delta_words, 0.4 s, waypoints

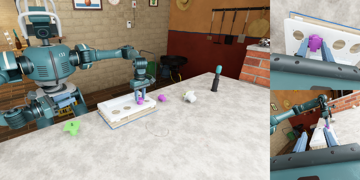R -300 331 622, 75 -8 66, 66 7 -74, 48. L 25 435 801, 0 100 1, -82 0 -57, 36. Base. Camera 530, 0 43 90, 100 1 0

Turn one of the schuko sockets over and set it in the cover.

R tipaway 0 L down 10 near 1 tipaway 0 close 36 B500500500
